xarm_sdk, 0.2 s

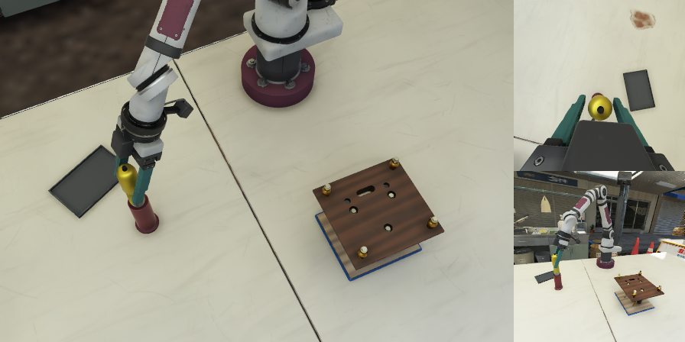R 220 -406 170, 7 -37 -93, -98 -18 0, 52. Camera 719 -395 1005, -45 21 -87, 43 90 0
arm.set_servo_cartesian([219.7, -406.1, 169.9, 179.9, -22.1, -79.6])
arm.set_gripper_position(557)

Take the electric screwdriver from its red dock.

arm.set_servo_cartesian([219.3, -409.2, 166.9, 179.9, -22.1, -79.6])
